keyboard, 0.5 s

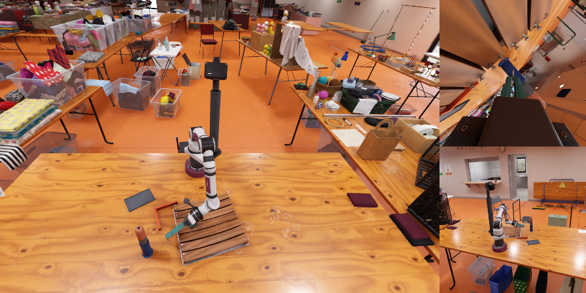R -191 900 471, -80 36 -48, 10 -71 -70, 6. Camera 979, 3 62 78, 100 -5 0

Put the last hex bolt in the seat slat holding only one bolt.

> d54 r7 s47 i15 q24 j23 x6
